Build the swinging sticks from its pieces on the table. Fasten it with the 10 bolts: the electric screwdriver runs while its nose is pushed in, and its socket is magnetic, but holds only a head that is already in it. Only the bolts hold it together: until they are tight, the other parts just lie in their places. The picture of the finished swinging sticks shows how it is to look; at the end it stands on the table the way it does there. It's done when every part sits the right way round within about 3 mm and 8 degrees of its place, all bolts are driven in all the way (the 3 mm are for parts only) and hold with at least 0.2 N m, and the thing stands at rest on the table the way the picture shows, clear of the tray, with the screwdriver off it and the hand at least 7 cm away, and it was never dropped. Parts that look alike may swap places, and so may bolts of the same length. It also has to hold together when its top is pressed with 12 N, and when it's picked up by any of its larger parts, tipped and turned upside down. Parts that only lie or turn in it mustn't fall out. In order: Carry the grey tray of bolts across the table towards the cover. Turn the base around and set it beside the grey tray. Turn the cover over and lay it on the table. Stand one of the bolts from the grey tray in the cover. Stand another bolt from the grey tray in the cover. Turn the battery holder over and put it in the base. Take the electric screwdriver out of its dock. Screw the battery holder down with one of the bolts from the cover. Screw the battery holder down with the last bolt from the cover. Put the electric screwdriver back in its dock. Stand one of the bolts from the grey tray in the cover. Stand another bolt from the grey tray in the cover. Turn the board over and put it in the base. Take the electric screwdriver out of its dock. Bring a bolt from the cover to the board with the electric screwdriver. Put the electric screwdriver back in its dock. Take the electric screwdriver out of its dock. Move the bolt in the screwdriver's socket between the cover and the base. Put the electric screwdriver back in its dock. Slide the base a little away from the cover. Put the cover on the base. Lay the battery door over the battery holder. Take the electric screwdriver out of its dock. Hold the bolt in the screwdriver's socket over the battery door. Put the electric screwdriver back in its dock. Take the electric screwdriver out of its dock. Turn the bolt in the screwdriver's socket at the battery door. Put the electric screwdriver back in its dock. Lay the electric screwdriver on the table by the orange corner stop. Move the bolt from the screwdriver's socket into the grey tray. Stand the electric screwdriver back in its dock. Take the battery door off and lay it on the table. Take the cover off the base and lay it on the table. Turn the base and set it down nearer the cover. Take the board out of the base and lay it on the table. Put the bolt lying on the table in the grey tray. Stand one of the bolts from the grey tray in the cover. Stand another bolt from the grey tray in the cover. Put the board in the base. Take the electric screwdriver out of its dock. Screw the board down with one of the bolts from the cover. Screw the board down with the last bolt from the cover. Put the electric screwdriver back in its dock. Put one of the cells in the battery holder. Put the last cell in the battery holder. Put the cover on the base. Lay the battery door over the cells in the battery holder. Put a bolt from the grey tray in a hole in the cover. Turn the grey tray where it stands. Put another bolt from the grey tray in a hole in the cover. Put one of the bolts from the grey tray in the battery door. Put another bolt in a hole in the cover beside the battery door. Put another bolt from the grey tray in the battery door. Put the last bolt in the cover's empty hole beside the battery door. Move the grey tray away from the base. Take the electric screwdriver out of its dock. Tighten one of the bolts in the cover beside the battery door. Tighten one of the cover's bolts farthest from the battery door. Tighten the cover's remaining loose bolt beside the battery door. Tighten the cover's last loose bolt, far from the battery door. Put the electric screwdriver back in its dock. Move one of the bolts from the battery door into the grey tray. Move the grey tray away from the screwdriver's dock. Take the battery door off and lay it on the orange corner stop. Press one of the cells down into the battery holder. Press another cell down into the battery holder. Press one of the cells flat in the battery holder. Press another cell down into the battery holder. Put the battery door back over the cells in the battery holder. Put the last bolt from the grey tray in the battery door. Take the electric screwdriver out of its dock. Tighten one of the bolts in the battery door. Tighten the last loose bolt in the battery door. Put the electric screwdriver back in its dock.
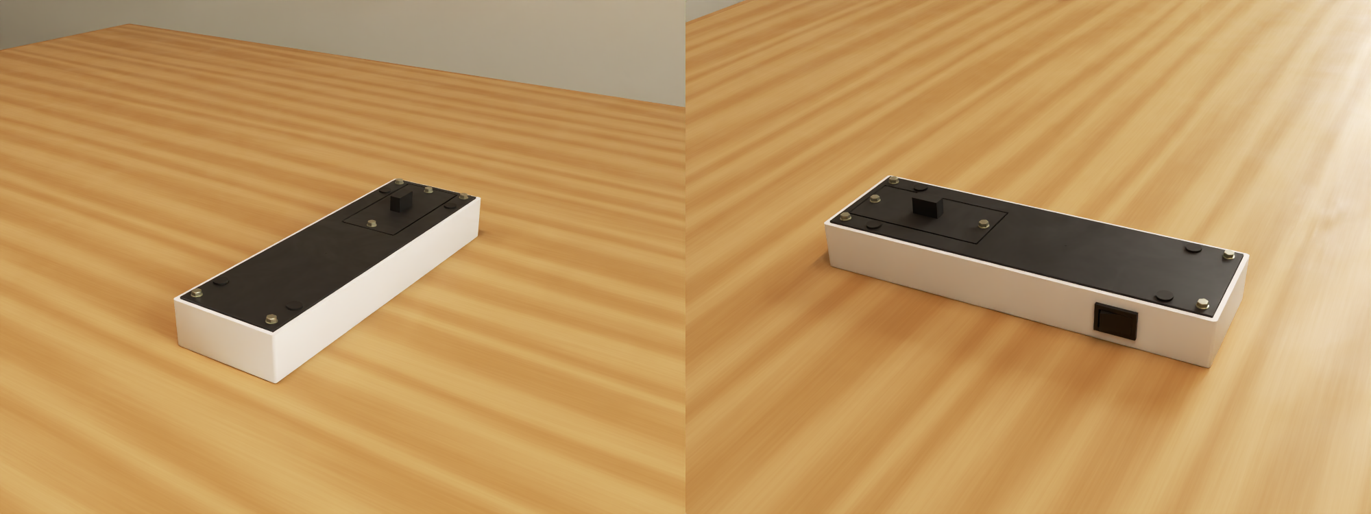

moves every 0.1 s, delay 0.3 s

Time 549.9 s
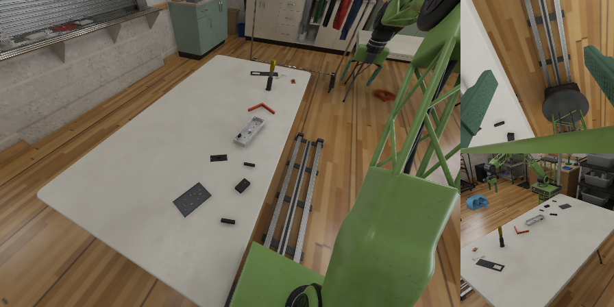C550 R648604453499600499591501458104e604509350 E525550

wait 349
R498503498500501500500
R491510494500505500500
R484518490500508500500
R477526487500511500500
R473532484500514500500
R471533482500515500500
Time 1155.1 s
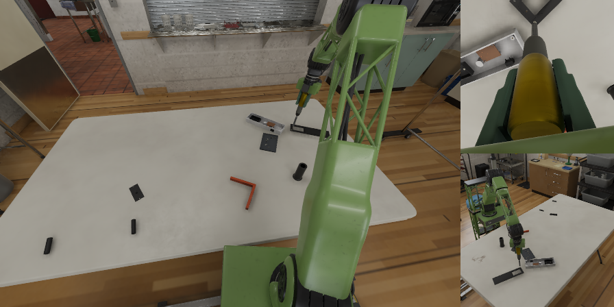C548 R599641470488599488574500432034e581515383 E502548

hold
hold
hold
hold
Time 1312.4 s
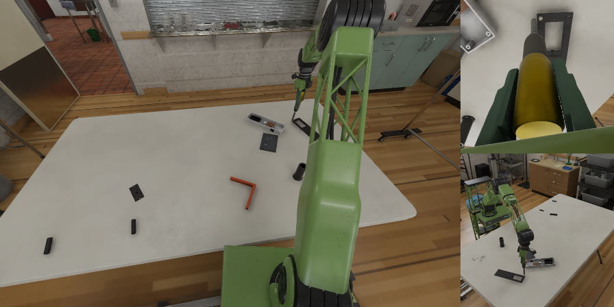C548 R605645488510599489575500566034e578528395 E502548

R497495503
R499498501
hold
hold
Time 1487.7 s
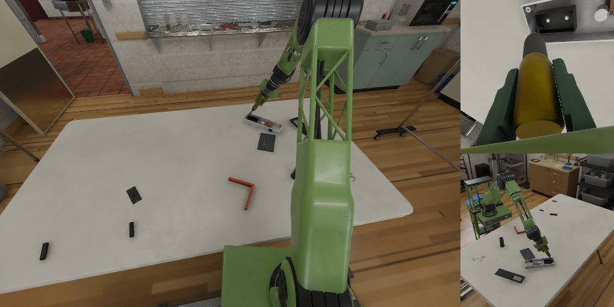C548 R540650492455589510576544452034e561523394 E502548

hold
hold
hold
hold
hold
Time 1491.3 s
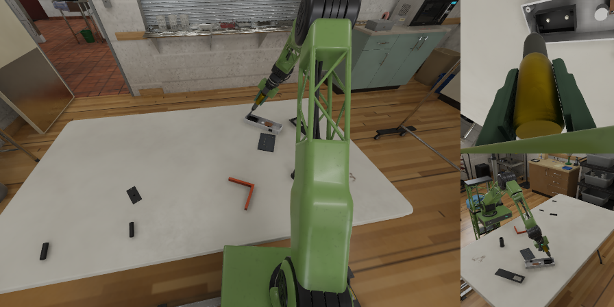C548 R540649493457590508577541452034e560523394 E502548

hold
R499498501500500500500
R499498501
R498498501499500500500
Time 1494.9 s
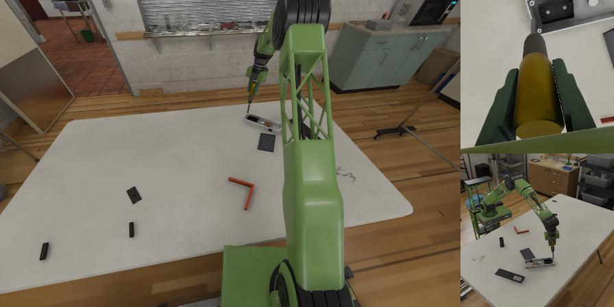C548 R530637498482598492584511447034e545527397 E502548

hold
hold
hold
hold
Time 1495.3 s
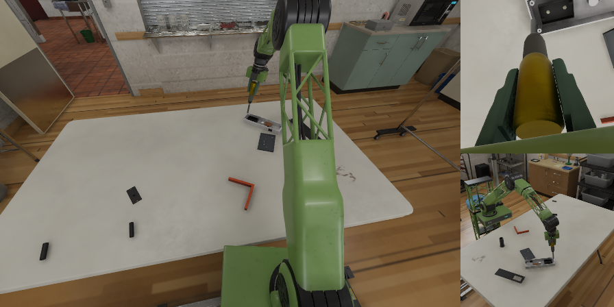C548 R530637498482598492584511447034e545527397 E502548

hold
hold
hold
hold
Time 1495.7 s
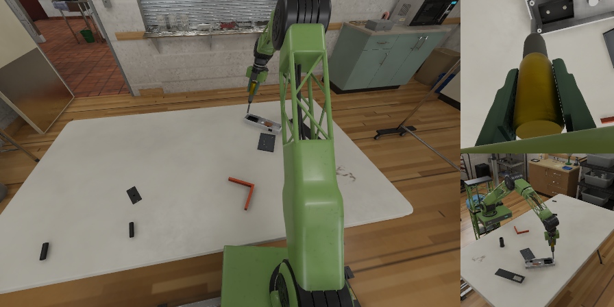C548 R530637498482598492584511447034e545527397 E502548

hold
hold
hold
hold
hold
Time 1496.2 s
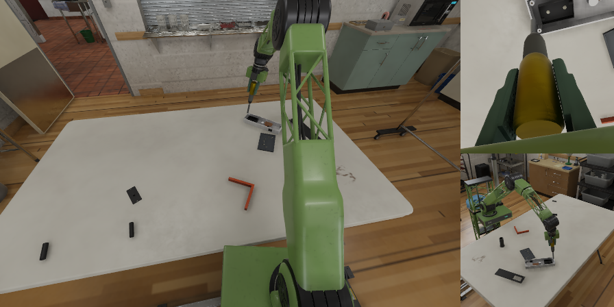C548 R530637498482598492584511447034e545527397 E502548

hold
hold
hold
hold
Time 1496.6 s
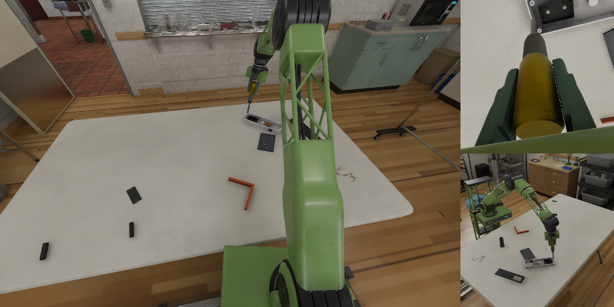C548 R530637498482598492584511447034e545527397 E502548

hold
hold
hold
hold
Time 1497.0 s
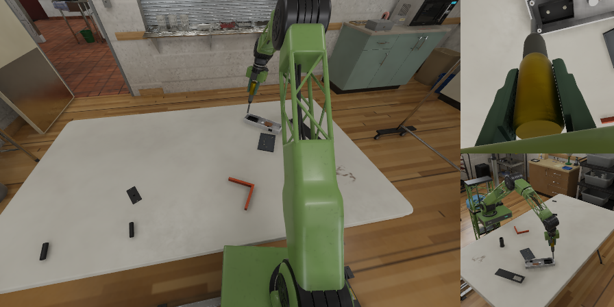C548 R530637498482598492584511447034e545527397 E502548

hold
hold
hold
hold
hold
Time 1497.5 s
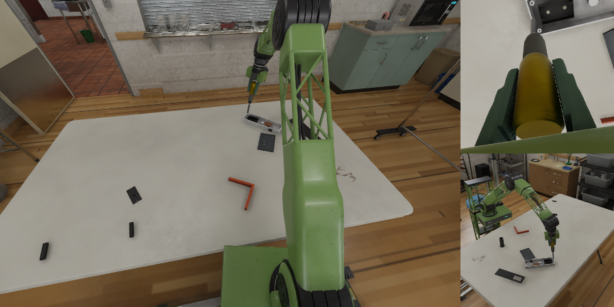C548 R530637498482598492584511447034e545527397 E502548

hold
hold
hold
hold
hold
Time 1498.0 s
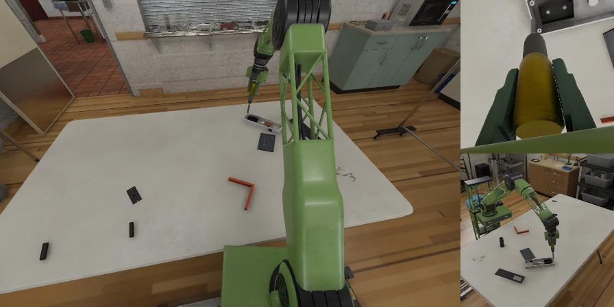C548 R530637498482598492584511447034e545527397 E502548

hold
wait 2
R506499496499500499500
R516499489499500498500
R526500483498500497500
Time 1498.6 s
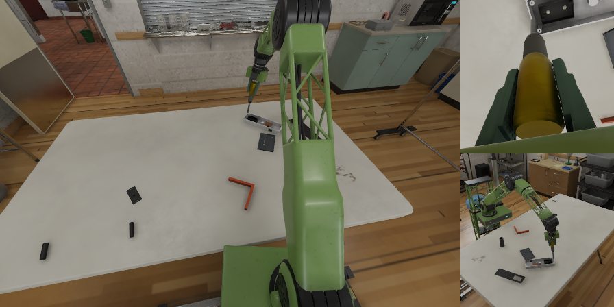C548 R530637498482598492584511447034e545527397 E502548

R534501479498500496500
R536502478498500496500
R535500477498500496500
R527501482498500497500
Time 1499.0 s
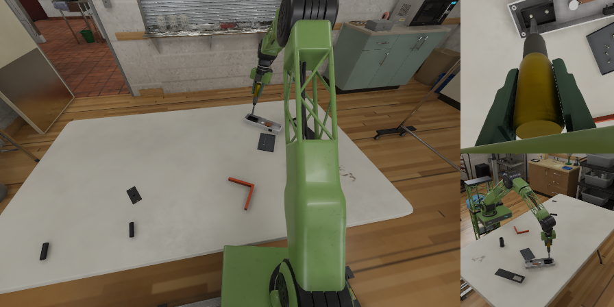C548 R539638493486598490585507447034e547524395 E502548

R519501488498500498500
R510500493
R505500497499500499500
hold
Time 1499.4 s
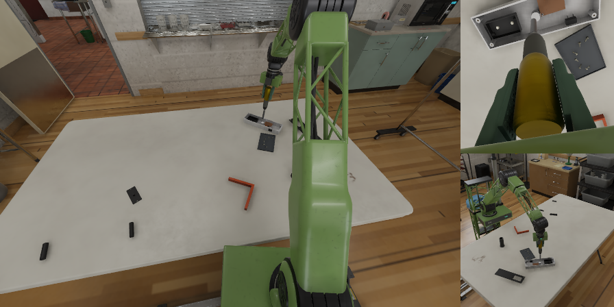C548 R553639484490599487585501447034e554519391 E502548

hold
hold
hold
hold
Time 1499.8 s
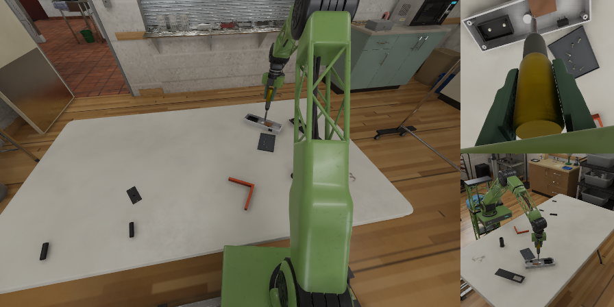C548 R555639483492599486585500447034e555519390 E502548

hold
hold
hold
hold
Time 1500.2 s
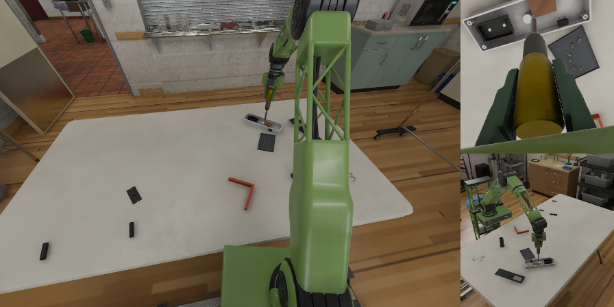C548 R555639483492599486585500447034e555519390 E502548

hold
hold
hold
hold
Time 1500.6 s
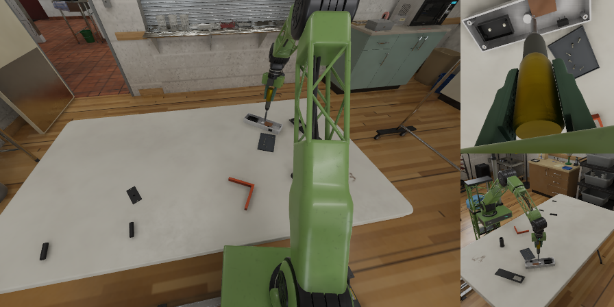C548 R555639483492599486585500447034e555519390 E502548

hold
hold
hold
hold
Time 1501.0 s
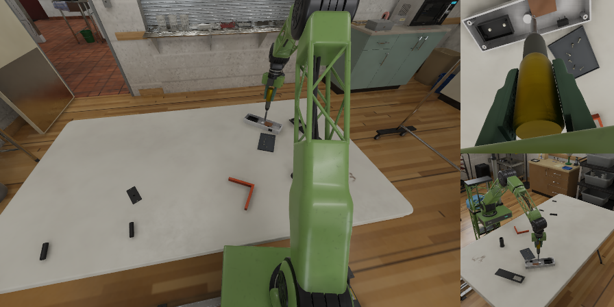C548 R555639483492599486585500447034e555519390 E502548

hold
hold
hold
hold
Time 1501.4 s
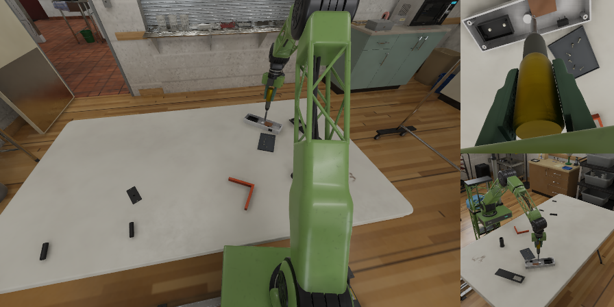C548 R555639483492599486585500447034e555519390 E502548

hold
hold
hold
hold
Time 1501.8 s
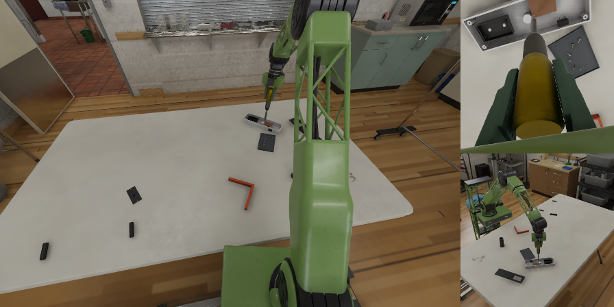C548 R555639483492599486585500447034e555519390 E502548

hold
hold
hold
hold
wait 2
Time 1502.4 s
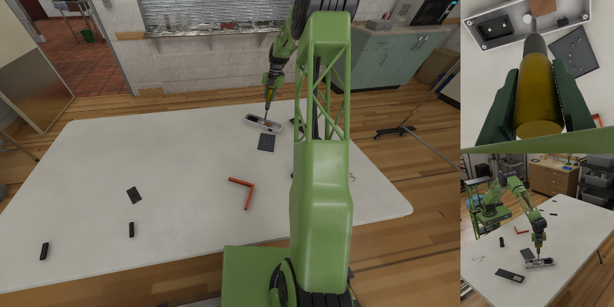C548 R555639483492599486585500447034e555519390 E502548

hold
hold
hold
hold
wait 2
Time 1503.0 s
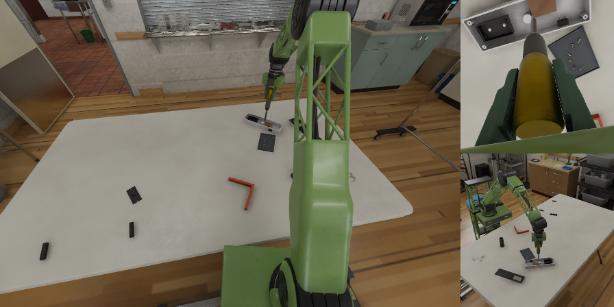C548 R555639483492599486585500447034e555519390 E502548

hold
hold
hold
hold
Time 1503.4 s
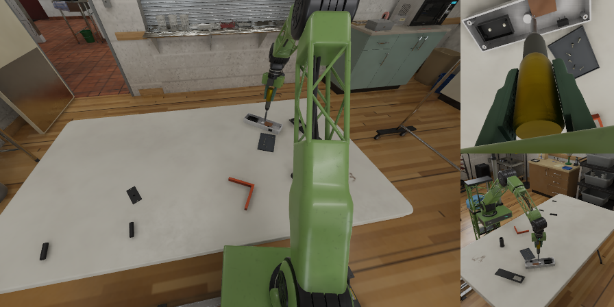C548 R555639483492599486585500447034e555519390 E502548

hold
hold
hold
hold
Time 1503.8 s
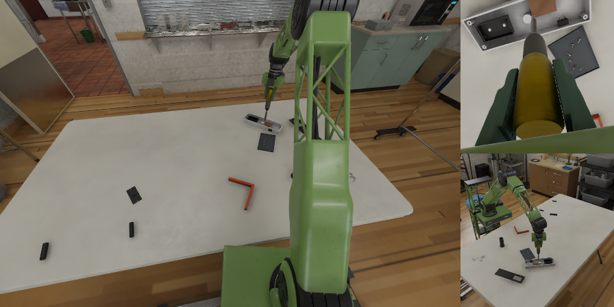C548 R555639483492599486585500447034e555519390 E502548

hold
hold
hold
hold
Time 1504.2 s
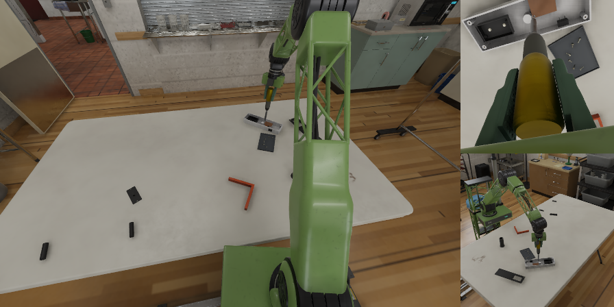C548 R555639483492599486585500447034e555519390 E502548

hold
hold
hold
hold
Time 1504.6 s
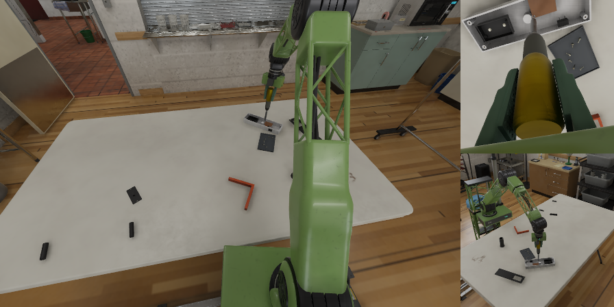C548 R555639483492599486585500447034e555519390 E502548

hold
hold
hold
hold
hold
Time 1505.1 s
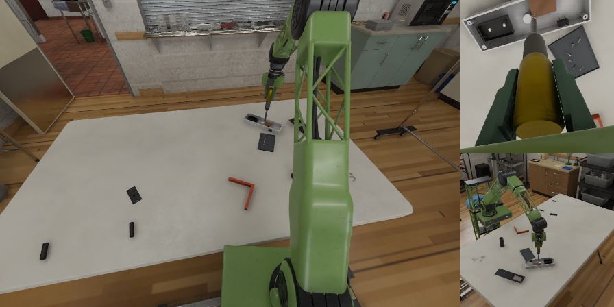C548 R555639483492599486585500447034e555519390 E502548

hold
hold
hold
hold
hold
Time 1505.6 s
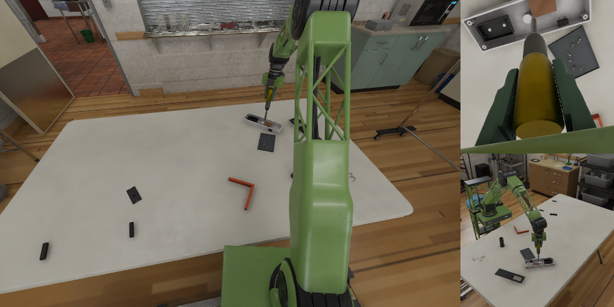C548 R555639483492599486585500447034e555519390 E502548

hold
hold
hold
hold
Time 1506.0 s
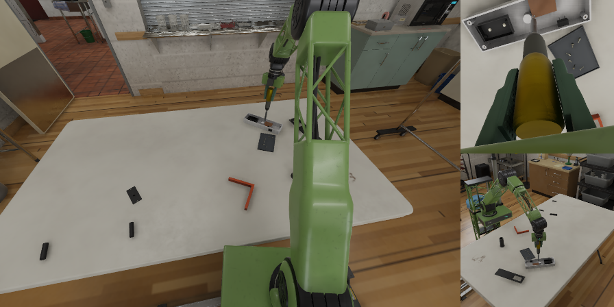C548 R555639483492599486585500447034e555519390 E502548

hold
hold
hold
hold
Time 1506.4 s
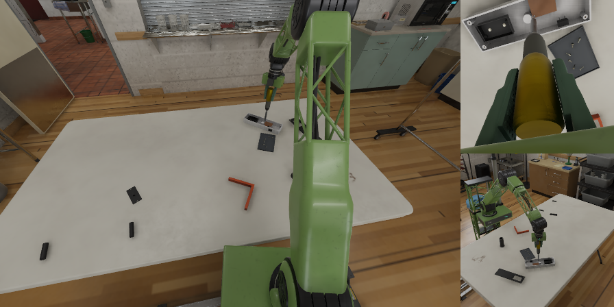C548 R555639483492599486585500447034e555519390 E502548

hold
hold
hold
hold
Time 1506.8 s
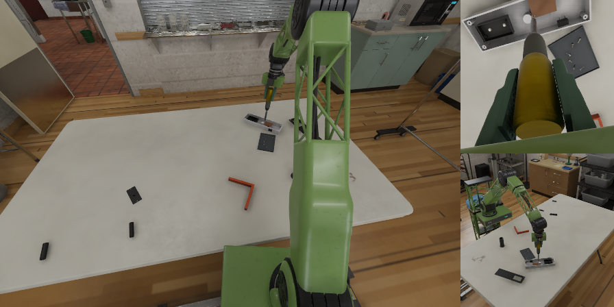C548 R555639483492599486585500447034e555519390 E502548

hold
hold
hold
hold
hold
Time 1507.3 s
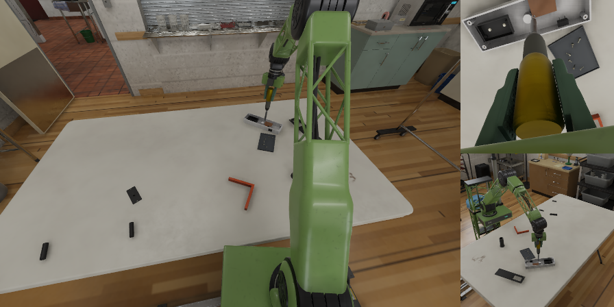C548 R555639483492599486585500447034e555519390 E502548

hold
hold
hold
hold
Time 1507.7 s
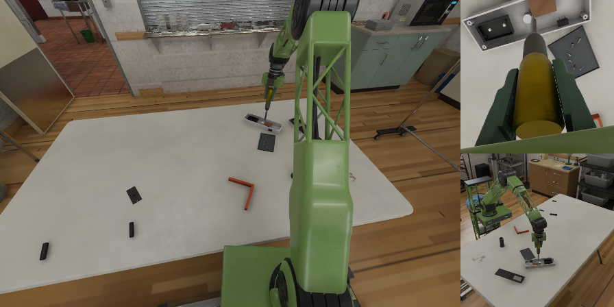C548 R555639483492599486585500447034e555519390 E502548

hold
hold
hold
hold
hold
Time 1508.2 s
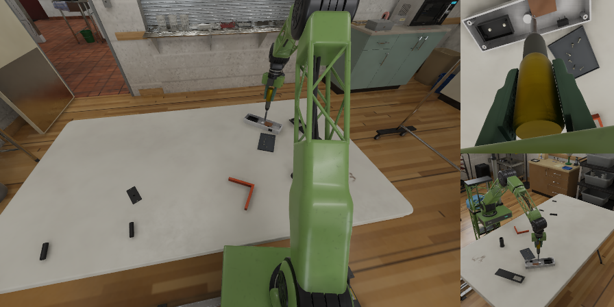C548 R555639483492599486585500447034e555519390 E502548

hold
hold
hold
hold
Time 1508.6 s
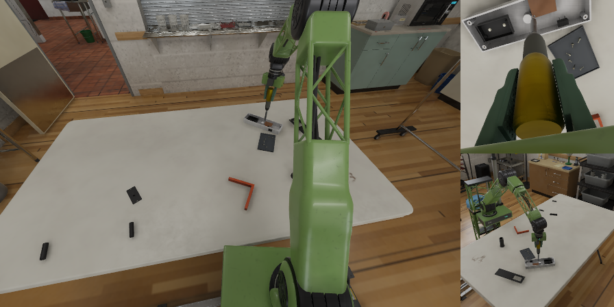C548 R555639483492599486585500447034e555519390 E502548

hold
hold
hold
hold
hold
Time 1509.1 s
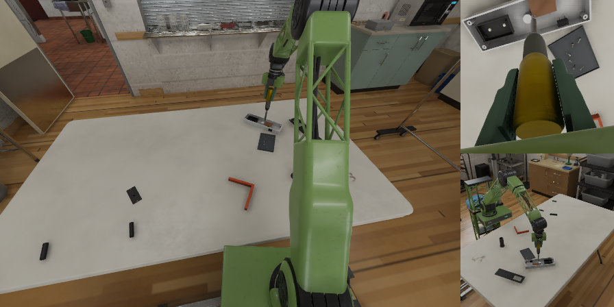C548 R555639483492599486585500447034e555519390 E502548

hold
hold
hold
hold
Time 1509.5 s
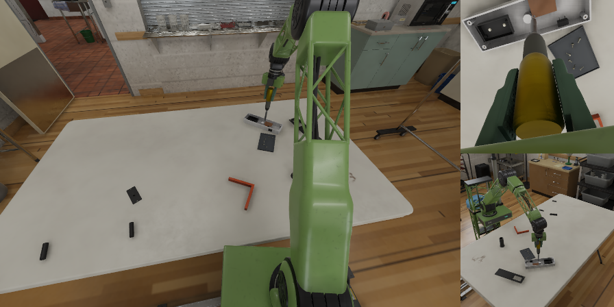C548 R555639483492599486585500447034e555519390 E502548

hold
hold
hold
hold
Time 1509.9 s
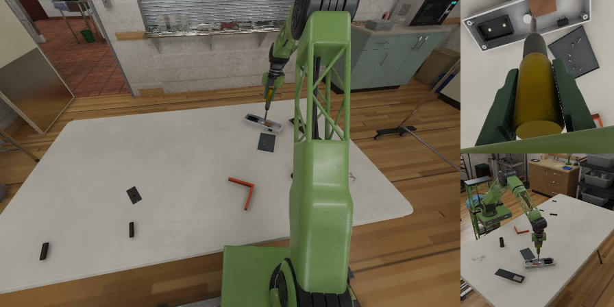C548 R555639483492599486585500447034e555519390 E502548

hold
hold
hold
hold
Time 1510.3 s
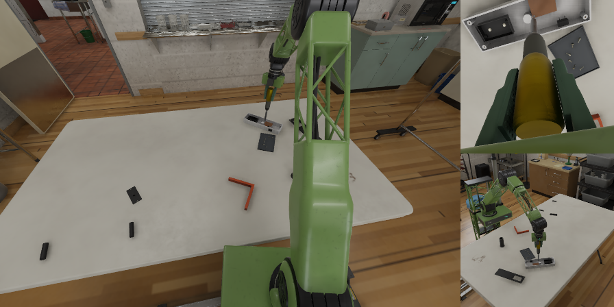C548 R555639483492599486585500447034e555519390 E502548

hold
hold
hold
hold
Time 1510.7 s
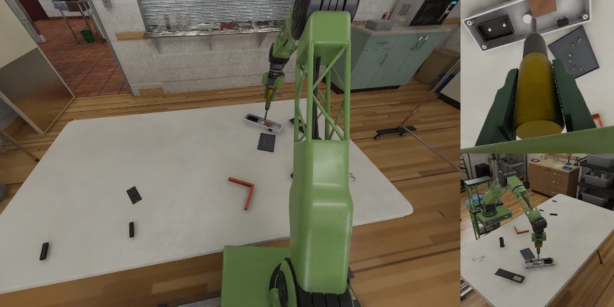C548 R555639483492599486585500447034e555519390 E502548

hold
hold
hold
hold
hold
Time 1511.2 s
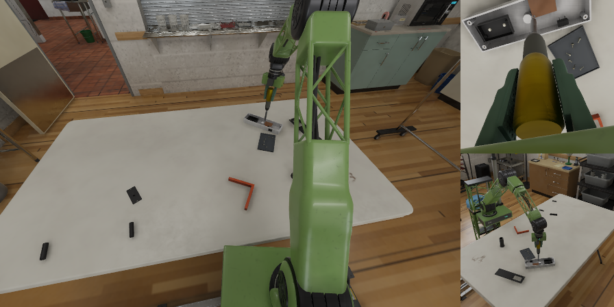C548 R555639483492599486585500447034e555519390 E502548

hold
hold
hold
hold
